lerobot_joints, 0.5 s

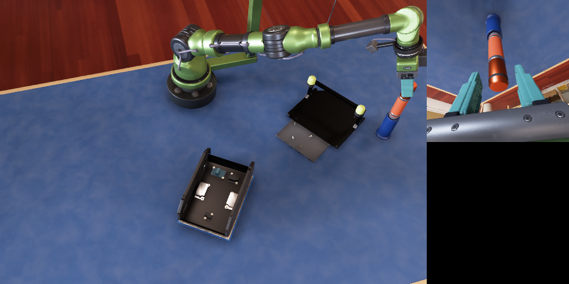R joints -39 64 78 37 -102 102 -14, 336 545 230, 18 30 -94, -85 52 1, 52. Camera 962 -178 1086, -55 15 -82, 26 97 0
{"j1.pos": -38.9, "j2.pos": 63.7, "j3.pos": 77.5, "j4.pos": 36.9, "j5.pos": -101.7, "j6.pos": 101.6, "j7.pos": -14.1, "grip.pos": 56}

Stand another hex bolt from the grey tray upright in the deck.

{"j1.pos": -38.6, "j2.pos": 61.9, "j3.pos": 77.2, "j4.pos": 37.1, "j5.pos": -101.0, "j6.pos": 103.1, "j7.pos": -14.9, "grip.pos": 56}
